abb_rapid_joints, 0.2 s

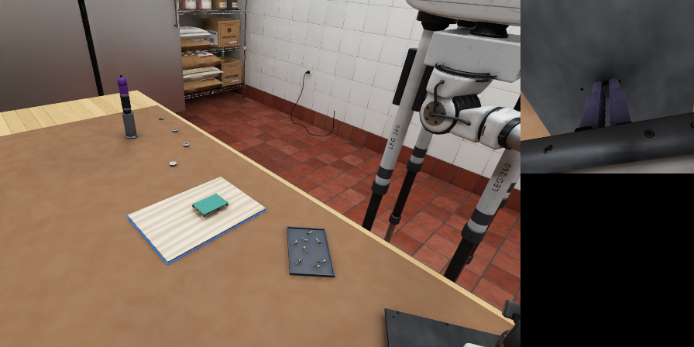R joints -73 94 97 82 86 84 -43, 740 312 31, 0 0 -100, -56 83 0, 7. Torso joints 553. Base. Camera 1116 232 529, -59 -61 -52, -74 67 6
MoveAbsJ [-72.8,93.6,96.9,82.0,85.7,83.8,-42.7], vmax, fine, tool0;
g_MoveTo 7.4;
Set_torso [552.9];
Set_base [0.0,0.0,0.0];

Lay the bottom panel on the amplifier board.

MoveAbsJ [-72.7,93.6,97.3,82.0,85.7,83.3,-42.7], vmax, fine, tool0;
g_MoveTo 0.5;
Set_torso [582.7];
